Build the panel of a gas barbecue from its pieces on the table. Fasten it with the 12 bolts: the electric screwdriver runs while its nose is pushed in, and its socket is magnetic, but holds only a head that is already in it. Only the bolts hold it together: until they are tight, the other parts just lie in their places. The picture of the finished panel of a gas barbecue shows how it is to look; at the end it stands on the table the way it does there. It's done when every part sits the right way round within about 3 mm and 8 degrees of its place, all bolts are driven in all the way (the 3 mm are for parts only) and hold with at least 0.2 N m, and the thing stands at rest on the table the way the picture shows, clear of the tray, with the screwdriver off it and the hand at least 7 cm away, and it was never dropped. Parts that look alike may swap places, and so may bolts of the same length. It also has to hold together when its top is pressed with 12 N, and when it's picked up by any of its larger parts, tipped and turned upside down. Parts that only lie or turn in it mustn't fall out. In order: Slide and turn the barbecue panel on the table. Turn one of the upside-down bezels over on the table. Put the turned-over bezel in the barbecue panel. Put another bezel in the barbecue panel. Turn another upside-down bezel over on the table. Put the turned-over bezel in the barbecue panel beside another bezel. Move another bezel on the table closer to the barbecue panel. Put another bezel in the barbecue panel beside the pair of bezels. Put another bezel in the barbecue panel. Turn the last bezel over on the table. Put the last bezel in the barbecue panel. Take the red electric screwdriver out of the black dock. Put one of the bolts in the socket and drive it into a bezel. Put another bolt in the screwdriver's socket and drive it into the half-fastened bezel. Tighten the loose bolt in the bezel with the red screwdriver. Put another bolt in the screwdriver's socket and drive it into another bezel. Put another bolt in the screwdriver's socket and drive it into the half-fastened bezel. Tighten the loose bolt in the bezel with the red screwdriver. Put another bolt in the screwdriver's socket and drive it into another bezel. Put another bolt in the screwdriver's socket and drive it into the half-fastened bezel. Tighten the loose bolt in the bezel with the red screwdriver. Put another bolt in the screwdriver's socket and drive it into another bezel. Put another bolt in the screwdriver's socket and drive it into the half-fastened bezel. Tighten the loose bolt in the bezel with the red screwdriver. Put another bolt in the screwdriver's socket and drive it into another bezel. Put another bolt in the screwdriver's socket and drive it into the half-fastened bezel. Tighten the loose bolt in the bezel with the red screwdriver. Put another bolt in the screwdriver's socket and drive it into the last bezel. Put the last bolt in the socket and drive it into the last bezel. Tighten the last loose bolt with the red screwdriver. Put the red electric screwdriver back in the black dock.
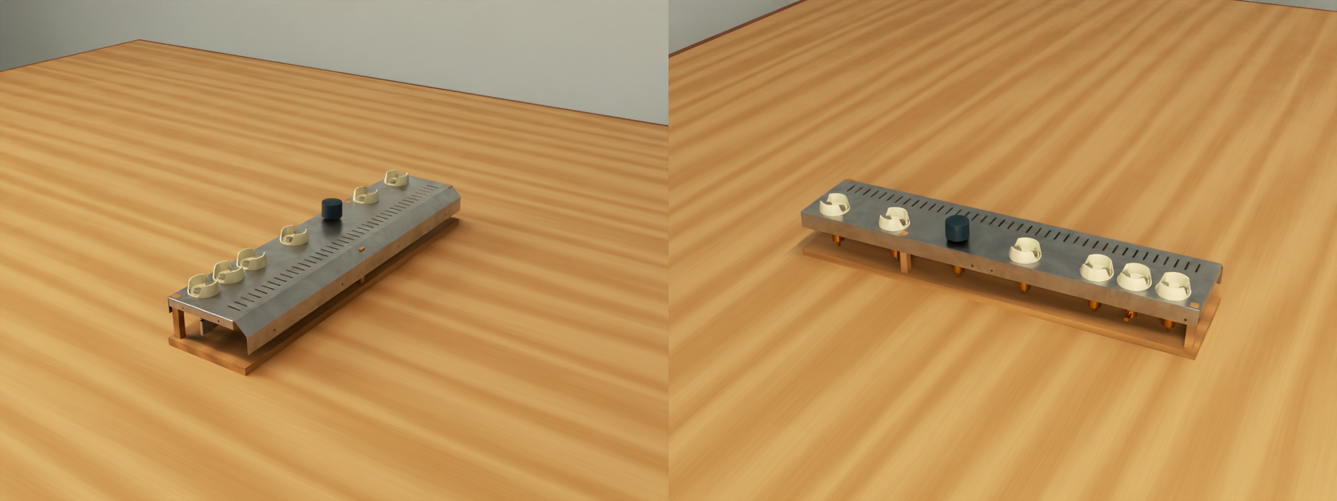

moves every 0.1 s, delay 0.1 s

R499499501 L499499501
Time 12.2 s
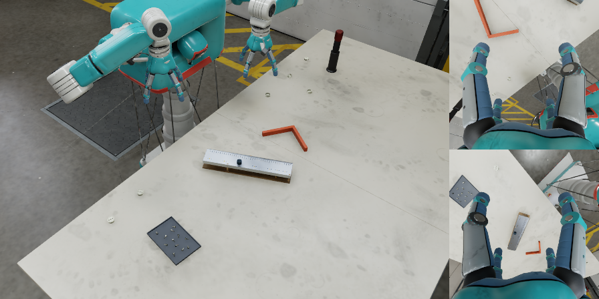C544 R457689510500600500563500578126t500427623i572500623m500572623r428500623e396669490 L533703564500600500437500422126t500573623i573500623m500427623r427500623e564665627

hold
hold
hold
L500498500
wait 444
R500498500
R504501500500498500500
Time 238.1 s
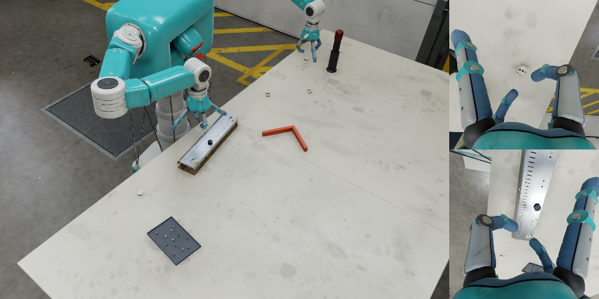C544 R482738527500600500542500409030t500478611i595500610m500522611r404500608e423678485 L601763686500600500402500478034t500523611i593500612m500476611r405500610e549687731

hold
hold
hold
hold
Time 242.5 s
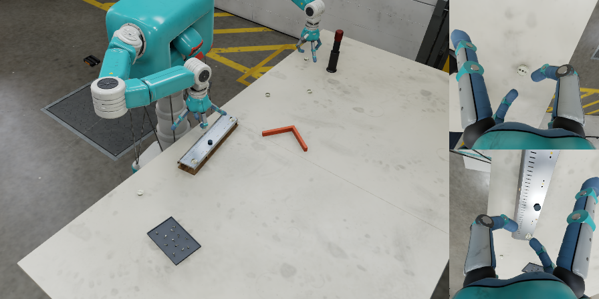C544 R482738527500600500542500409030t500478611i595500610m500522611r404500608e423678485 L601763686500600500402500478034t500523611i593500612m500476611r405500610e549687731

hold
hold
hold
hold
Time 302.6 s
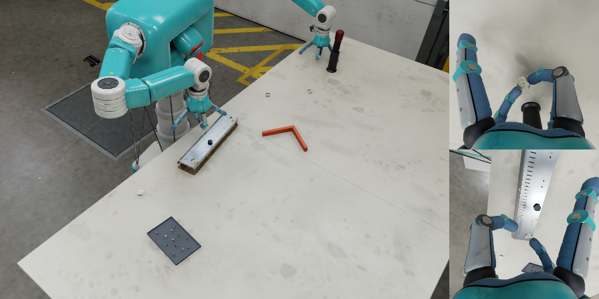C544 R482738527500600500542500409030t500478611i595500610m500522611r404500608e423678485 L614766683500600500537500593018t500516611i588500615m500485611r412500615e556691719

L500457500i498500501r502500501
L501455501r503500502
L501453501r503500502
L500453500i498500501
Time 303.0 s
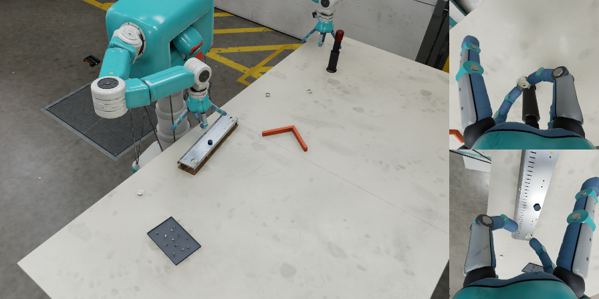C544 R482738527500600500542500409030t500478611i595500610m500522611r404500608e423678485 L615748683500600500537500593018t500516611i585500617m500485611r415500617e555683722

L500454499
L499455501
L498455501
L497457501
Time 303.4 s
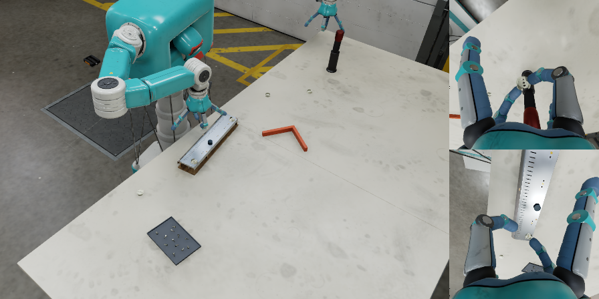C544 R482738527500600500542500409030t500478611i595500610m500522611r404500608e423678485 L615729683500600500537500593018t500516611i583500618m500485611r417500618e554676722

L498461501
L499469500
L499479499
L499488500
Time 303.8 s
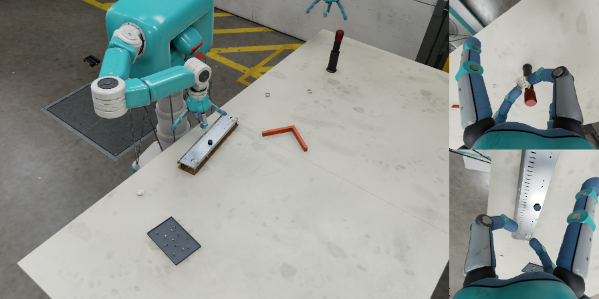C544 R482738527500600500542500409030t500478611i595500610m500522611r404500608e423678485 L614714683500600500537500593018t500516611i583500618m500485611r417500618e554670722

L499494501
hold
L500498500
hold
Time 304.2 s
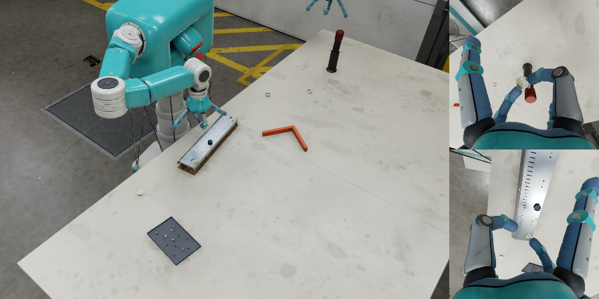C544 R482738527500600500542500409030t500478611i595500610m500522611r404500608e423678485 L614712683500600500537500593018t500516611i583500618m500485611r417500618e554669721

hold
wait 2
B500500499
R497498499500501500500 L500498496 B500500490
R490498497500503500500 L503498485500502500500 B500500474
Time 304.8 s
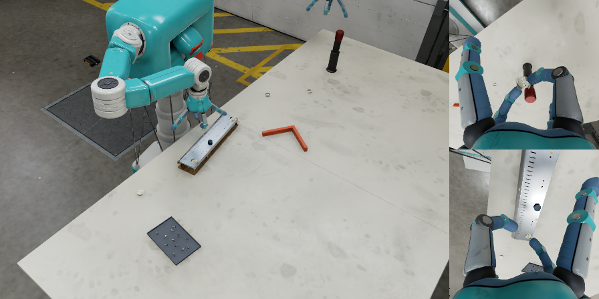C544 R482738527500600500542500409030t500478611i595500610m500522611r404500608e423678485 L615712682500600500537500593018t500516611i583500618m500485611r417500618e554669721

R481499494500505500500 L506498470500505500500 B500500457
R476499492500506500500 L507498461500507500500 B500498445
R478499493500506500500 L505498462500506500500 B500497437
R481499495500504500500 L501499470501504500500 B500495435
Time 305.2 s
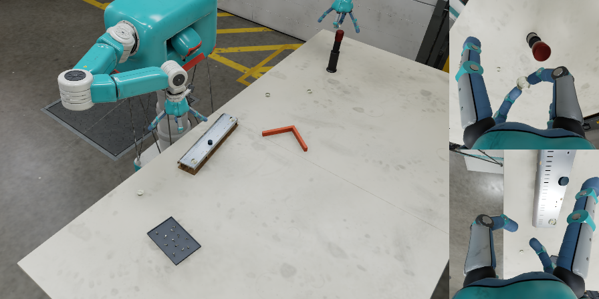C544 R460738522500600500522500402030t500478611i595500610m500522611r404500608e400676490 L622712646500600500556500583018t500516611i583500618m500485611r417500618e567670699

R487498497500502500500 L498498482500503500500 B500493438
R495498497 L497499496500500500500 B500490446
R504498497500498500500 L497499509500498499500 B500488458
R512498497500496500500 L499499522499496499500 B500486474
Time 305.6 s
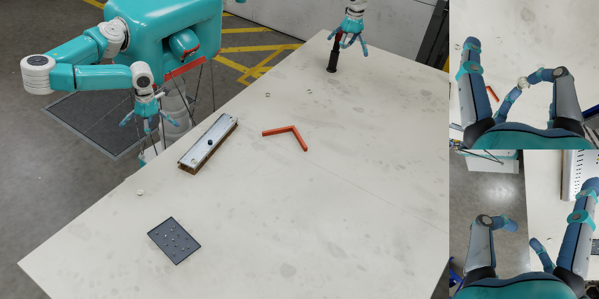C544 R438738521500600500502500400030t500478611i595500610m500522611r404500608e370673505 L622712609500600501571500570018t500516611i583500618m500485611r417500618e580671669

R518498498500495500500 L500498533499494500500
R520498499500494500500 L500498536500494501500
R516499499499495500500 L500498529500496500500
R509499499499497500500 L500498517500498500500
